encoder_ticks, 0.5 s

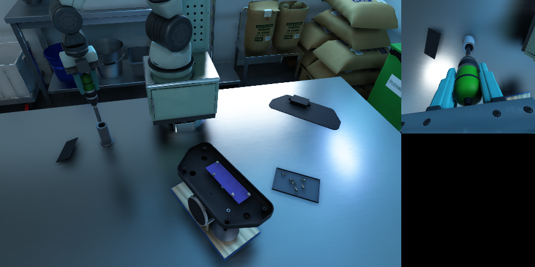R joints 58 9 -13 140 3 31 -91, 98 -306 1015, -1 0 -100, -31 95 0, 35. Camera 883 -114 1517, -70 16 -69, 20 98 2
2702,2152,1895,3639,2080,2404,1009,35

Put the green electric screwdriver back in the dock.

2735,2260,1929,3670,2138,2268,956,26
